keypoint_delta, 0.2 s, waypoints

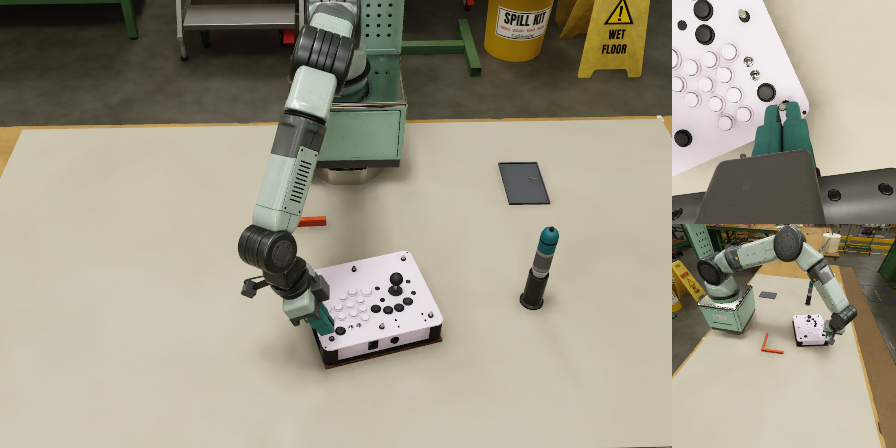R -22 1069 831, 41 91 1, 2 0 -100, 6. Camera 1168, 0 70 72, 100 0 0

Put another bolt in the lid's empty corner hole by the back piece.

R500514499500501495500501507
